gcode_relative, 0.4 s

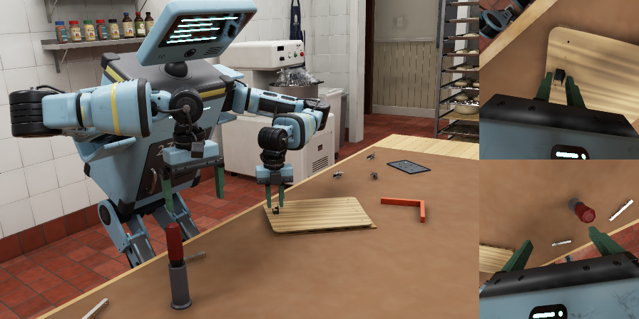R 491 -299 990, 0 1 -100, -34 -94 -1, 110. L 381 129 807, 0 0 -100, 72 69 -1, 27. Base. Camera 1190 -922 1352, -64 71 -29, 75 65 -6

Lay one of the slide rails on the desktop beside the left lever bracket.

T1 G91 G1 X0.0 Y0.0 Z0.0 A0.0 B0.0 C0.0 S110.0
T2 G91 G1 X-0.1 Y-0.1 Z4.1 A0.0 B0.0 C0.0 S26.0
